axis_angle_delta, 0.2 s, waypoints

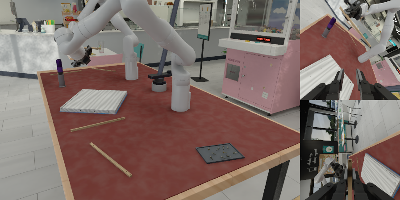R 532 -267 292, 41 87 -28, -7 -27 -96, 9. L 479 34 254, -39 -82 -41, -74 1 67, 30. Camera 730 1251 489, -44 -82 -36, -88 47 0

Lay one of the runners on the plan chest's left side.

right position: -0.8 3.5 -2.2; rotation: 0.97 -0.24 -0.07 7.4; gripper: 0.0
left position: 0.6 -1.5 -0.8; rotation: -0.10 0.94 0.33 11.2
